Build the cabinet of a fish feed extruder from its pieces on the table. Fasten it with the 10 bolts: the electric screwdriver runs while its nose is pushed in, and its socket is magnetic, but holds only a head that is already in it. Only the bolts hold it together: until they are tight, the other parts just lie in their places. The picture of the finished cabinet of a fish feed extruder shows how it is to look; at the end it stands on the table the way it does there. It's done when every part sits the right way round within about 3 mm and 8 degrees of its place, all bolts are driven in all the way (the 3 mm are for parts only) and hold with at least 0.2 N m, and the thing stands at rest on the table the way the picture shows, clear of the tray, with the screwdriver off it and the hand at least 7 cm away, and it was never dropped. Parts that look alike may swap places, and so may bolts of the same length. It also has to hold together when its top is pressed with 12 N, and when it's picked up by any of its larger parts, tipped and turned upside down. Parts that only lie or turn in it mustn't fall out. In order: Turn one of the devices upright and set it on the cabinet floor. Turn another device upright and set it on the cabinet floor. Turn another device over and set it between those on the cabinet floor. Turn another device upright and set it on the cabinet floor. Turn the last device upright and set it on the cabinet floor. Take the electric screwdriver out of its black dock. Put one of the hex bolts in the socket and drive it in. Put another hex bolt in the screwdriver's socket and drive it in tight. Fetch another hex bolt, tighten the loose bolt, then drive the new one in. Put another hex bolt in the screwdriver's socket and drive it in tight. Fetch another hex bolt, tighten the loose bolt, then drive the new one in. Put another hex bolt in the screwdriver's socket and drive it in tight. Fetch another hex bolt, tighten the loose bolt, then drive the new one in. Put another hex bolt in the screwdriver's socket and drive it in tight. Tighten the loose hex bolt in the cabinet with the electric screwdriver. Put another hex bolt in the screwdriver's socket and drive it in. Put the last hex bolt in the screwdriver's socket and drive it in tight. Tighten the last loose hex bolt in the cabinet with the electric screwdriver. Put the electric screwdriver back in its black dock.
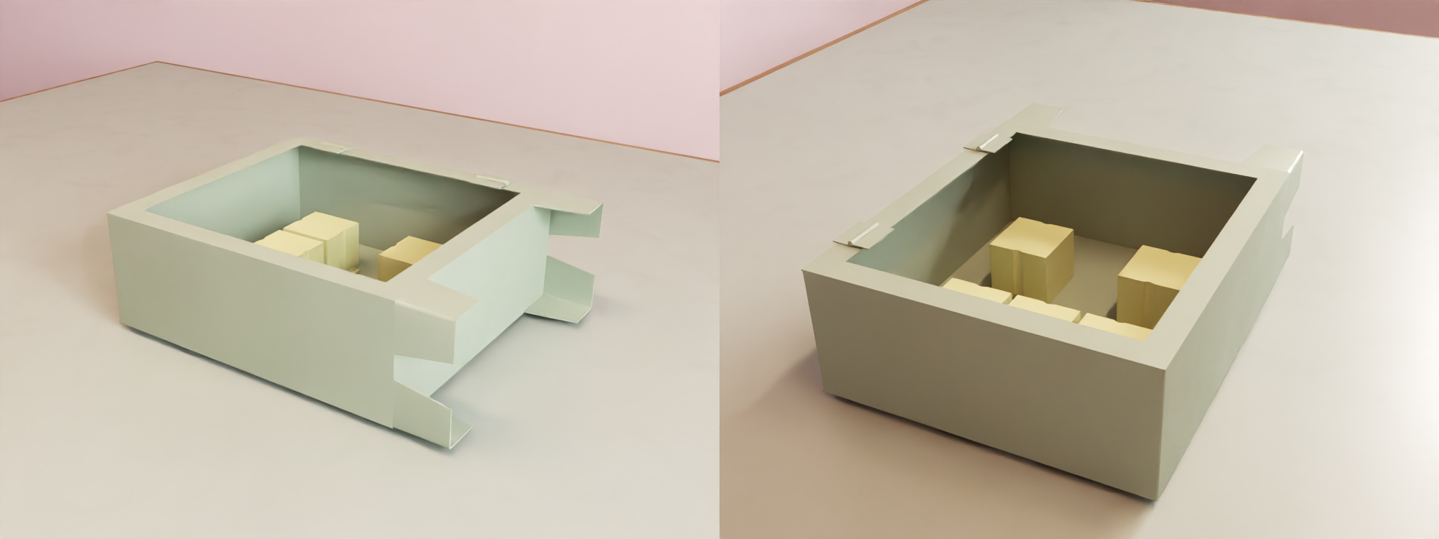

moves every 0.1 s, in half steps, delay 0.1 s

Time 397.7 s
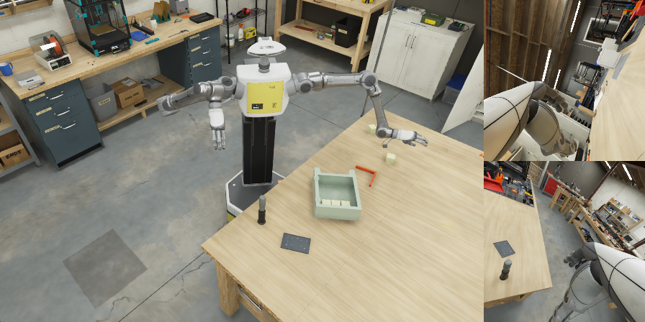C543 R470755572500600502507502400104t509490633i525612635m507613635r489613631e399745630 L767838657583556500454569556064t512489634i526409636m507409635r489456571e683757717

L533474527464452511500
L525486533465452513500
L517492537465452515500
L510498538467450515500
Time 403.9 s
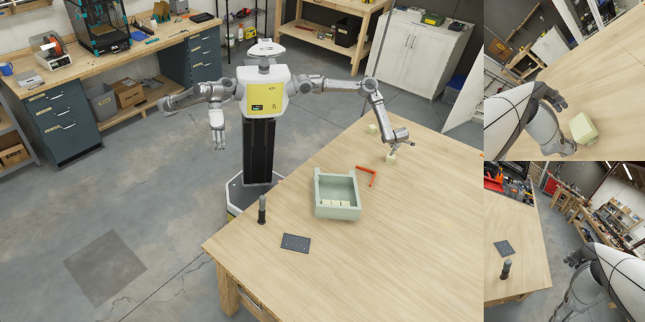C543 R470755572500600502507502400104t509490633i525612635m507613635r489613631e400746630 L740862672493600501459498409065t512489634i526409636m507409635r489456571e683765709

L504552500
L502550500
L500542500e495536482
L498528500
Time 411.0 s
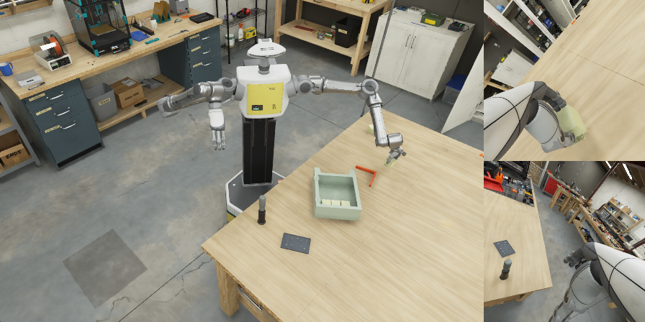C543 R470755572500600502507502400104t509490633i525612635m507613635r489613631e400746630 L729863647480598501420485442041t514478634i525421635m507420635r489454560e683767705

L439468419492560512500t502459485
L435470421492560510500t501459485
L435472425492560508500t501459485
L433472427492560508500t501459485
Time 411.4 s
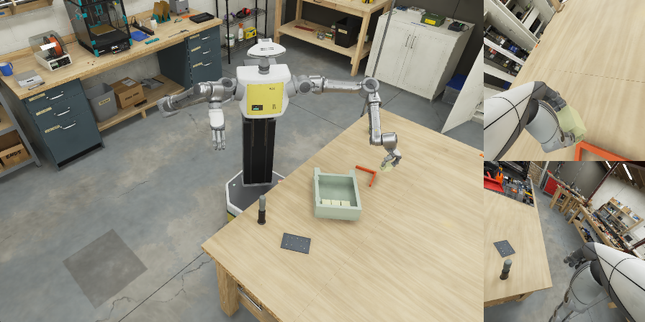C543 R470755572500600502507502400104t509490633i525612635m507613635r489613631e400746630 L715857630474596506405476482041t514478634i525421635m507420635r489454560e683764704

L431472429492560508500t501459485i499521495
L427468431492562506500t501459485e499494484
Re500500498 L423470435492562504500t501459485
L420470439490560502500t501459485
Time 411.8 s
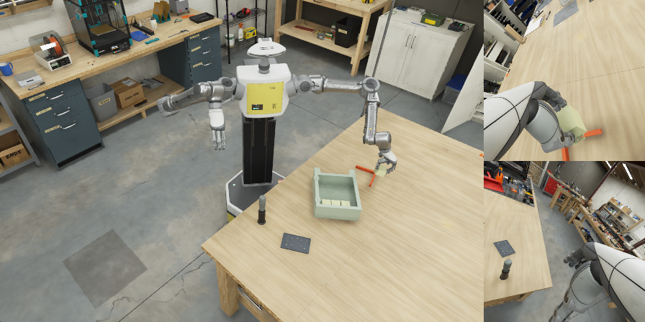C543 R470754572500600502507502400104t509490633i525612635m507613635r489613631e399745630 L700851616475596513407472526041t514478634i527421636m507420635r489454560e683763702

L418472447490560502500t501459485
L418464451490560500500t501460485
L416466454490560498500t501460486i497520495
L416468456490560498500t501460486
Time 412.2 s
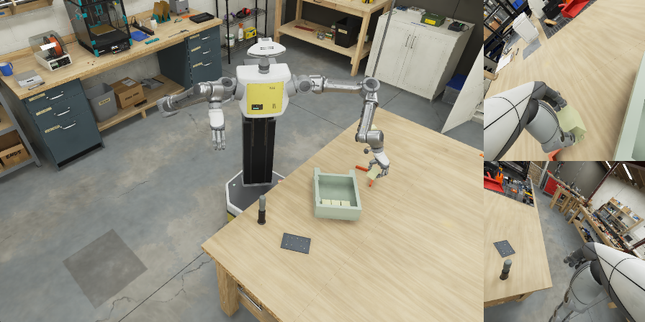C543 R470755572500600502507502400104t509490633i525612635m507613635r489613631e399745630 L683846605482597517427475564041t514478634i527421636m508420635r489454560e683762700

L416474460488560498500t501460486
L413478464488560496500t501460486e499504486
L411482470486560493500t501461486
L411484474486560493500t501461486m499520493
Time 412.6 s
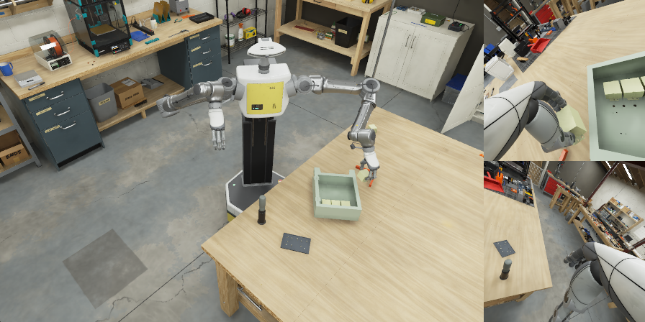C543 R470755572500600502507502400104t509490633i525612635m507613635r489613631e399746630 L665841598493599515461483591041t514478634i526421636m507420635r489454560e683763698

L415494480486556493500t501461486
L421504485486552493500t501461486
L434512489488542494500t501461486
L448514492490532496500t501461486
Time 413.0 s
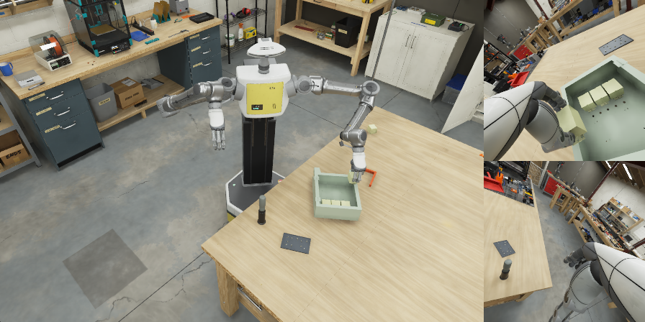C543 R470755572500600502507502400104t509490633i525612635m507613635r489613631e399746630 L649841594504600506498494600041t514478634i526421636m508420635r489454560e682766696

L466514495492520498500t501461486
L480512497496512500500t501461486
L492508500498504500500t501461486
Lt501461486
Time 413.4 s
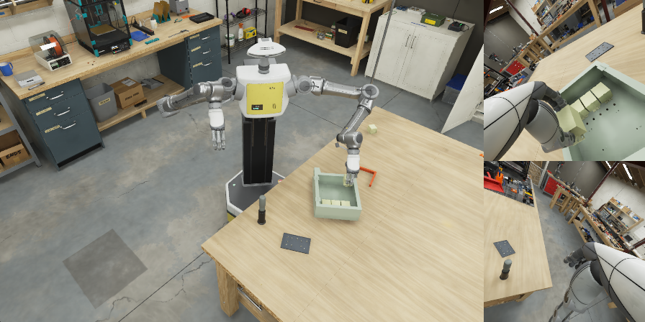C543 R470755572500600502507502400104t509490633i525612635m507613635r489613631e399746630 L643844592506600502512498599041t514478634i526421636m508420635r489454560e682771695

Lt501461486
Lt501461486
Lt501461486
Lt501461486
Lt501461486
Lt501461486
Lt501461486
Lt501461486
Lt501461486
Lt501461486
Lt501461486
Lt501461486
Lt501461486
Lt501461486
Lt501461486
Lt500461486
Lt500461486
Lt500461486
Lt500461486
Lt500461486
Lt500461486
Lt500461486
Lt500461486
Lt500461486
Lt500461486
Lt500461486
Lt500461486
Lt500461486
Lt500461486
Lt500461486
Lt500461486
Lt500461486
Lt500461486
Lt500461486
Lt500461486
Lt500461486
Lt500461486
Lt500461486
Lt500461486
Lt500461486
Lt500461486
Lt500461486
Lt500461486
Lt500461486
Lt500461486
Lt500461486
Lt500461486
Lt500461486
Lt500461486m499520494
Lt500461486
Lt500461486
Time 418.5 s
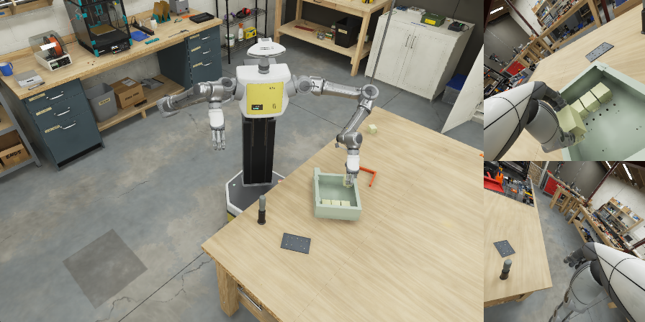C543 R470755572500600502507502400104t509490633i525612635m507613635r489613631e399746630 L643844592506600501511498599041t514478634i526421636m508420635r489454560e682771695

Lt500461486i498519495
Lt500462486
Lt500462486
Lt500462487m498519493
Lt500462487
Lt500462487
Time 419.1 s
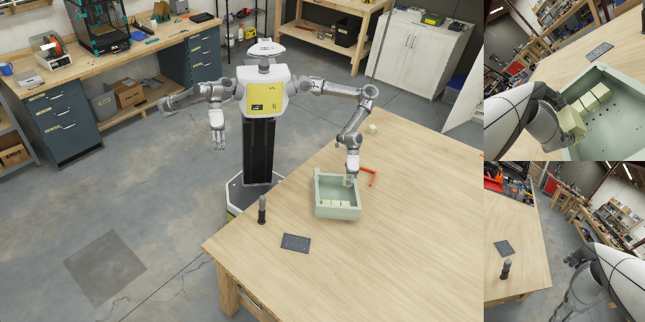C543 R470755572500600502507502400104t509490633i525612635m507613635r489613631e399746630 L643844592506600501511498599041t514478634i526421636m508420636r489454560e682771695

Lt500462486
L498498502t500462486m499520493
L496504502t500462486
L496514502500498500500t500461486
L494530502500496502500t500461486
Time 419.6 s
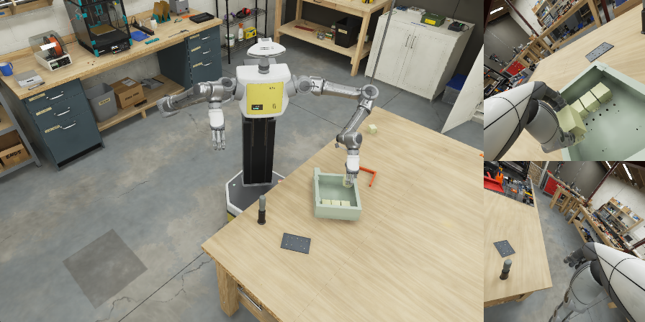C543 R470755572500600502507502400104t509490633i525612635m507613635r489613631e399746630 L643844592506600501511498599041t514478634i526421636m507420636r489454560e682772695

L494544504500494502500t500461486
L496556506t500461486
L496558506t500461486
L498558508t500461486
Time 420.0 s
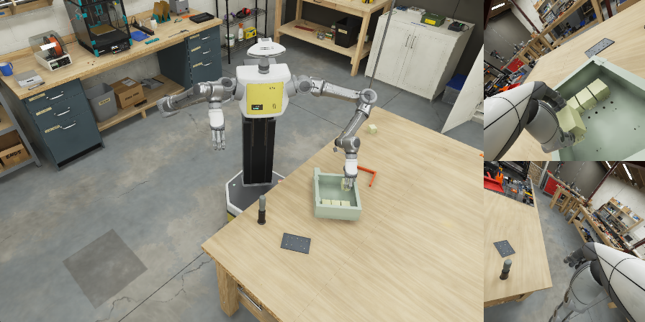C543 R470755572500600502507502400104t509490633i525612635m507613635r489613631e399746630 L642853592505600502508498600041t514478634i526421636m507420636r489454560e681779695

L500554510t500461486e492538500
L500552512t500461486
L500544512t500461486
L500536512t500461486
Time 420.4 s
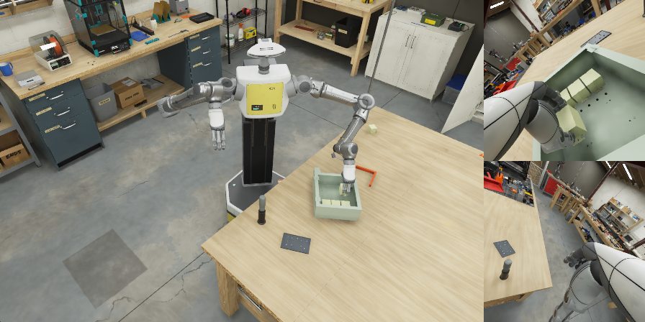C543 R470755572500600502507502400104t509490633i525612635m507613635r489613631e400746630 L642865594505600502508498600041t514478634i526421636m507420636r489454560e679787695

L500530510t500461486
L500518504t500461486
L500510502t500461486
Lt500461486
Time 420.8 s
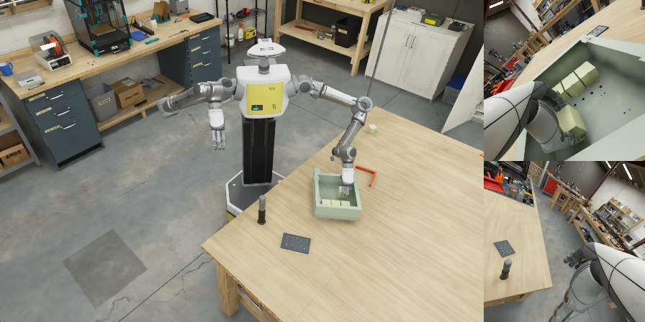C543 R470755572500600502507502400104t509490633i525612635m507613635r489613631e400746630 L642872595505600502508498600041t514478634i526421636m507420636r489454560e678792696

Lt500461486
Lt500461486
Lt500461486
Lt500461486
Lt500461486
Lt500461486
Lt500461486
Lt499461486
Lt499461486
Lt499461486
Lt499461486
Lt499461486
Lt499461486
Lt499461486
Lt499461486i498520495
Lt499461486
Lt499461486
Lt499462486
Lt499462486
Lt499462486i497519495
Lt499461486
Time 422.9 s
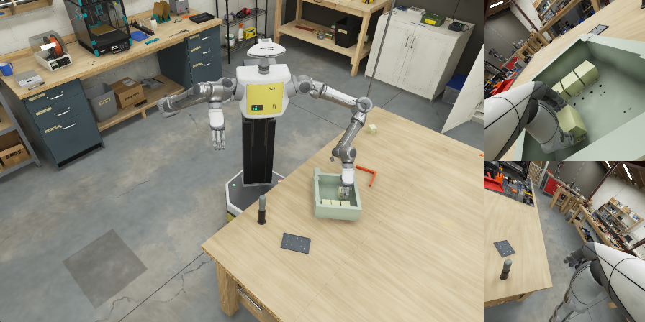C543 R470755572500600502507502400104t509490633i525612635m507613635r489613631e400746630 L642873595505600502508498600041t514478634i526421636m507420636r489454560e677792696

Lt499461486i498520495
Lt499461486
Lt499461486
Lt499461486
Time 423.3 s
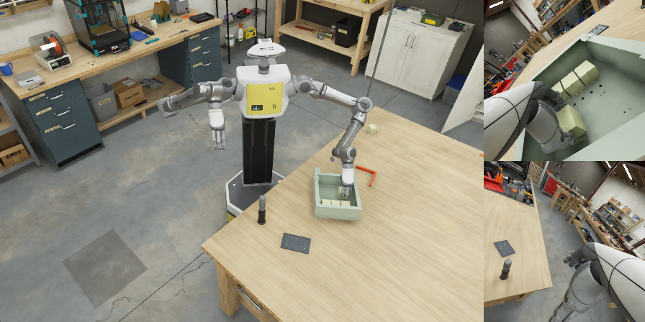C543 R470755572500600502507502400104t509490633i525612635m507613635r489613631e400746630 L642873595505600502508498600041t514478634i526421636m507420636r489454560e677792696

Lt499461486
Lt499461486
Lt499461486
Lt499461486
Lt499461486
Lt499461486
Lt499461486
Lt499462486
Lt499462486
Lt499461486
Lt499461486i497520495
Lt499461486
Lt499461486
Lt499461486
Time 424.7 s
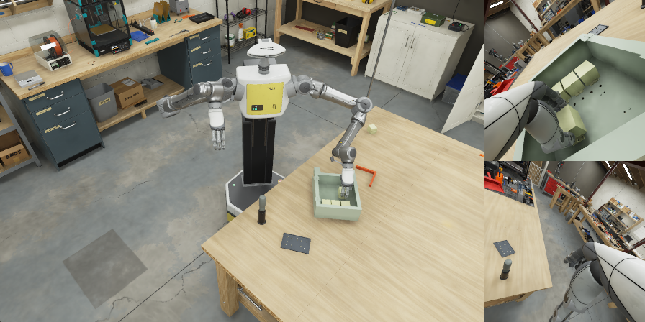C543 R470755572500600502507502400104t509490633i525612635m507613635r489613631e400746630 L642873595505600502508498600041t514478634i526421636m507420636r489454560e677792696

Lt499461486
Lt499461486
Lt499461486
Lt499461486
Lt499461486
Lt499461486
Lt499461486
Lt499461486
Lt499461486
Lt499461486
Lt499461486
Lt499461486
Lt499461486
Lt499461486
Lt499461486
L500498502t499461486
L500500502t499461486
L500500500498500498500t498461486
L500502500t498461486
L500504500t498461486
L498504500t498461486
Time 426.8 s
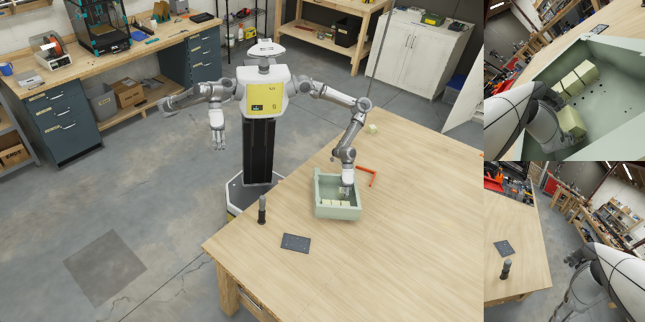C543 R470755572500600502507502400104t509490633i525612635m507613635r489613631e400746630 L642873595506600501508499600041t514478634i526421636m507420636r489454560e677793697

L498504500t498461486
L500502502t498461486
L500502502t498461486
Lt498461486
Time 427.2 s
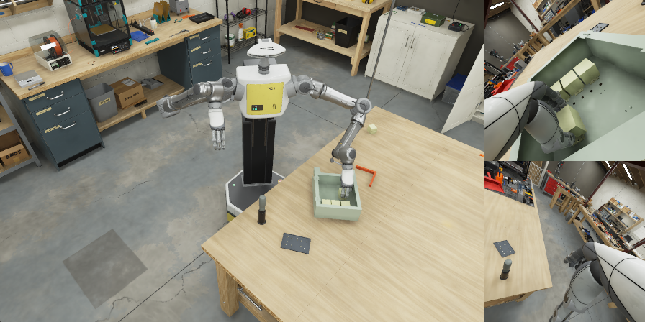C543 R470755572500600502507502400104t509490633i525612635m507613635r489613631e400746630 L642875595506600501508499600041t514478634i526421636m507420636r489454560e677794696

Lt498461486
Lt498461486
Lt498460486
Lt498460486
Lt498461486
Lt498461486
Lt498461486m500520493
Lt498460486
Lt498460486
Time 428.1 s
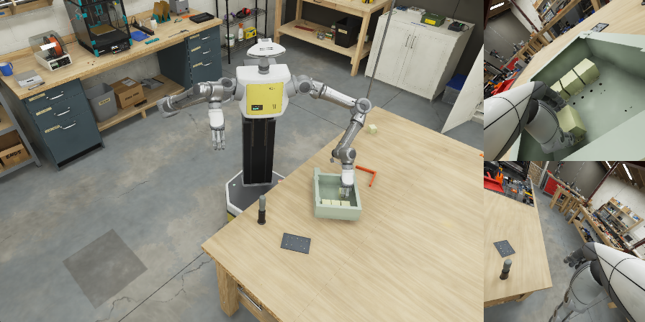C543 R470755572500600502507502400104t509490633i525612635m507613635r489613631e400746630 L642875595506600501508499600041t514478634i526421636m508421635r489454560e677794696

Lt498461486
Lt498461486
Lt498461486
Lt498461486
Lt498461486
Lt498461486
Lt498461486
Lt498461486
Lt498461486
Lt498461486
Lt498461486
Lt498461486
Lt498461486
Lt498461486
Lt498461486
Lt498461487
Lt498461487
Lt498461487
Lt498462487i498519495
Lt498462487
Lt498461487
Lt498461486m498519493
L498502502t498462487
Lt498462487
Lt499461486
Lt499460486
Lt499460486m499520493
Lt499460486i497519495
Lt499461486
Lt499461486
Lt499461486
Lt499460486
Lt499460486
Lt499460486
Lt499460486
Lt499461486
Lt499461486
Lt499461486
Lt499460486
Lt499460486m498520493
Lt499460486
Lt499460486
Lt499460486
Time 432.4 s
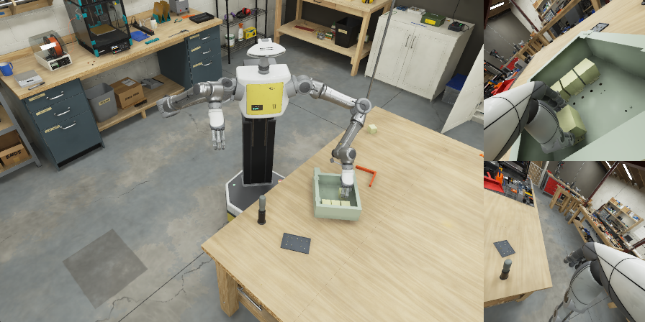C543 R470755572500600502507502400104t509490633i525612635m507613635r489613631e400746630 L642875595506600501508499600041t514478634i526422635m508421635r489454560e677794696

Lt499460486
Lt499460486
Lt499460486
Lt499460486
Lt499460486
Lt499460486
Lt499460486
Lt499460486
Lt499460486
Lt499460486
Lt499460486
Lt499460486
Lt499460486
Lt499460486
Lt499460486
Lt499460486
Lt499460486
Lt499460486
Lt499460486
Lt499460486
Lt499460486
Lt499460486
Lt499460486
Lt499460486
Lt499460486
Lt499460486
Lt499460486
Lt499460486
Lt499460486
Lt499460486
Lt499460486
Lt499460486
Lt499460486
Lt499460486
Lt499460486
Lt499460486
Lt499460486
Lt499460486
Lt499460486
Lt499460486
Lt499460486
Lt498460486
Lt498460486
Lt498460486i499519495
Lt498460486
Lt498460486i498519495
Lt498460486
Lt498461486
Lt498461486
Lt498461486
Lt498460486
Lt499460486
Lt499460486
Lt499461486
Lt499461486
Lt499461486
Lt499460486
Lt499460486
Lt499460486
Lt499461486
Lt499461486
Lt499461486
Lt499460486
Lt499460486
Lt499460486
Lt499461486
Lt499461486
Lt499461486
Lt499460486
Lt499460486
Lt499460486
Lt499461486
Lt499461486
Lt499461486
Lt499460486
Lt499460486
Lt499460486
Lt499461486
Lt499461486
Lt499461486
Lt499460486
Lt499460486
Lt499460486
Lt499461486
Lt499461486
Lt499461486
Lt499460486
Lt499460486
Lt499460486
Lt499461486
Lt499461486
Lt499462487i498518495m499519494
Lt498465489i498516496m499517495
Lt498476494i499511498m499512497
Lt499493499i500503500m500504499
Lt500501500i500499500m500500499
Lm500499500
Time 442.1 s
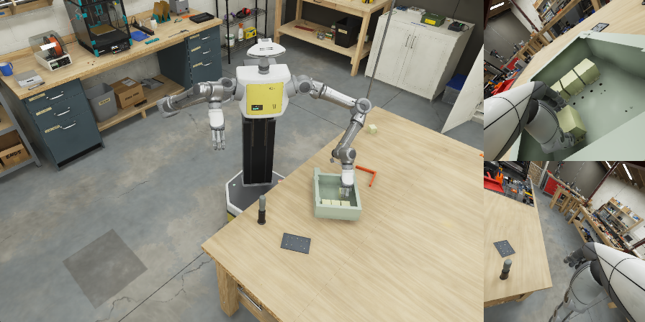C543 R470755572500600502507502400104t509490633i525612635m507613635r489613631e400746630 L642875595506600501508499600043t514480634i527421636m508420636r489454560e677794696

Li500499500
Lt500500499i500499500m500499500
Lt499503500i500496500m500496500
Lt499507500i499492500m499492500r500502505
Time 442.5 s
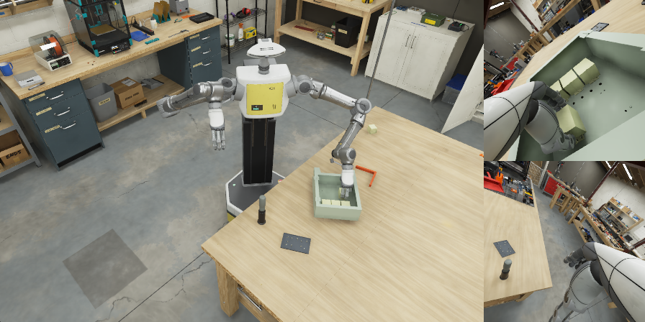C543 R470755572500600502507502400104t509490633i525612635m507613635r489613631e400746630 L642875595506600501508499600047t513481633i527419636m508418635r489454560e677795696

Lt499505501i499495500m499495500
L500498502t500501500i499499500m499499500r500501507
Lt500500501i500499500m499500500r500501506
L500494502t500499500i500499500r500501505
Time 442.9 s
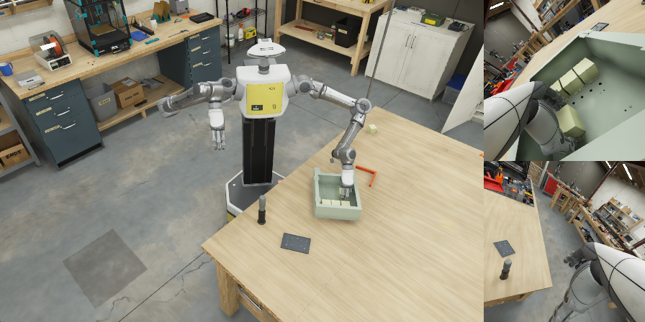C543 R470755572500600502507502400104t509490633i525612635m507613635r489613631e400746630 L642875595506600501508499600057t513486634i525413636m507413636r489456567e677795696

L500486502
L498476500m501500500r500500502
L498466498r500500501
L498454494
